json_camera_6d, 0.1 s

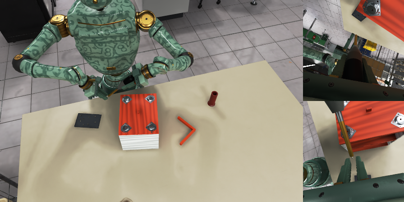R -246 -26 1217, 54 46 71, 6 82 -57, 14. L -138 -87 1141, -87 38 32, 24 88 -40, 36. Base. Camera 1219, -2 -58 -82
{"right": {"position": [-0.246, -0.026, 1.217], "rotation": [0.839, -0.351, -0.416, 0.059, 0.818, -0.573], "gripper": 0.014}, "left": {"position": [-0.138, -0.087, 1.141], "rotation": [0.435, 0.271, 0.859, 0.241, 0.884, -0.401], "gripper": 0.036}, "base": [0.000, 0.000, 0.000]}

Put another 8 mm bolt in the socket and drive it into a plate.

{"right": {"position": [-0.269, -0.024, 1.216], "rotation": [0.854, -0.307, -0.421, 0.024, 0.830, -0.558], "gripper": 0.014}, "left": {"position": [-0.134, -0.090, 1.137], "rotation": [0.434, 0.272, 0.859, 0.241, 0.884, -0.401], "gripper": 0.026}, "base": [0.000, 0.000, 0.000]}
